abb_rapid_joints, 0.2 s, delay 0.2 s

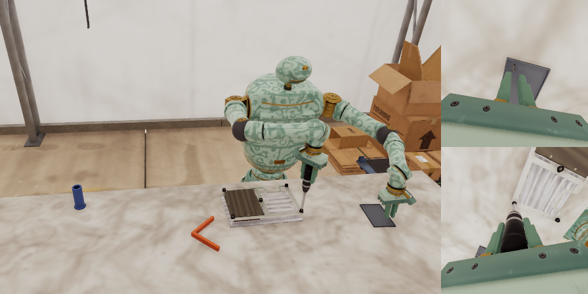R joints 111 12 -80 74 -133 128 72, 574 -41 211, 0 0 -100, -82 -57 0, 34. L joints 94 38 -82 66 -137 108 -11, 642 322 46, 1 8 -100, -8 -99 -8, 14. Torso joints 203. Base. Camera 1696 -625 1013, -86 17 -49, 17 98 4
T_ROB_R: MoveAbsJ [111.0,12.0,-80.4,74.4,-132.8,128.0,72.5], vmax, fine, tool0;
T_ROB_R: g_MoveTo 34.2;
T_ROB_L: MoveAbsJ [93.6,38.1,-82.2,65.9,-137.3,107.8,-11.4], vmax, fine, tool0;
T_ROB_L: g_MoveTo 14.2;
Set_torso [202.5];
Set_base [0.0,0.0,0.0];

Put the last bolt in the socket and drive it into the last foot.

T_ROB_R: MoveAbsJ [111.1,12.1,-80.4,74.4,-132.7,128.1,72.4], vmax, fine, tool0;
T_ROB_R: g_MoveTo 0.0;
T_ROB_L: MoveAbsJ [92.6,36.7,-83.0,63.5,-138.8,106.6,-10.0], vmax, fine, tool0;
